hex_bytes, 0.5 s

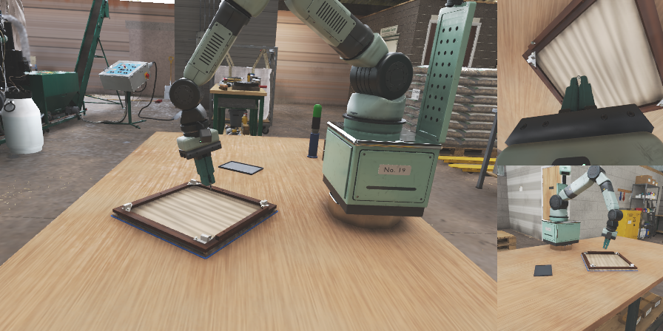R -90 295 829, 23 97 4, -81 21 -55, 6. Camera 396, 2 29 96, 100 -5 0

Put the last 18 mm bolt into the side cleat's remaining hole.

CBB9D47D86B29493FBFFF
